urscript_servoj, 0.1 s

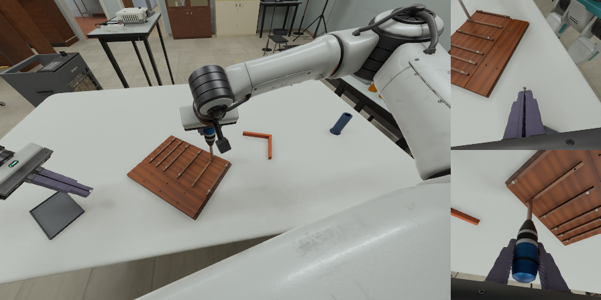R joints 103 30 -101 117 -116 84 -83, 509 -101 163, 55 -7 -83, 13 99 0, 37. L joints 74 56 -79 68 121 -94 80, 462 297 84, -27 -58 -77, -93 37 4, 2. Torso joints 299. Base. Head -20 50. Camera 142 -26 503, 60 -22 -77, -34 -94 0
servoj([1.7945, 0.5163, -1.7627, 2.0373, -2.0260, 1.4683, -1.4404]) # right
rq_move(181) # right
servoj([1.2906, 0.9722, -1.3744, 1.1837, 2.1066, -1.6447, 1.4024]) # left
rq_move(252) # left
set_torso([0.299])
set_base([0.000, 0.000, 0.0000])
set_head([-0.3480, 0.8744])

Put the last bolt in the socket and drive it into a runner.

servoj([1.7806, 0.5124, -1.7762, 2.0336, -2.0413, 1.4618, -1.4365]) # right
rq_move(200) # right
servoj([1.2201, 0.9354, -1.3462, 1.1505, 2.2248, -1.6449, 1.3687]) # left
rq_move(255) # left
set_torso([0.303])
set_base([0.000, 0.000, 0.0001])
